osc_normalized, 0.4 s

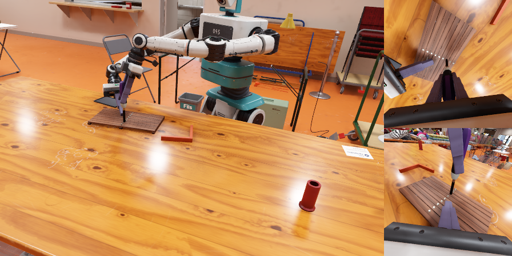R 611 -109 32, 23 82 -53, 96 -27 1, 0. L 642 -45 128, 33 -9 -94, 26 97 0, 27. Base. Camera 1171 1006 570, -60 -67 -44, -76 64 7

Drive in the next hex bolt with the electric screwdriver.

[0.000, 0.000, 0.000, 0.000, 0.000, 0.000, 0.99, 0.026, 0.019, 0.116, 0.000, 0.000, 0.000, 1.00, 0.000, 0.000, 0.000]
